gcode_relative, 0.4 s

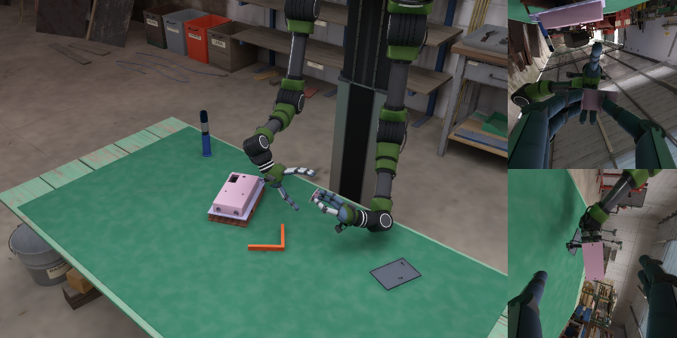R 475 115 202, -24 93 -26, -31 18 93, 126, tips 0 -75 145, 12 74 147, -12 74 146. L 461 173 187, 24 -93 29, 92 31 22, 26, tips 0 22 144, 12 -22 146, -12 -22 146. Base. Camera 1633 961 1231, -61 -57 -55, -68 73 -1

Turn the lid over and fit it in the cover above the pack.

T1 G91 G1 X-4.3 Y16.9 Z-2.5 A-0.4 B0.3 C0.5 S99.4
T1 M100 (thumb) 0.0 18.0 0.0
T1 M100 (index) 0.0 -15.3 -0.5
T1 M100 (middle) 0.0 -16.8 -0.1
T2 G91 G1 X0.0 Y0.0 Z0.0 A0.0 B0.0 C0.0 S11.4
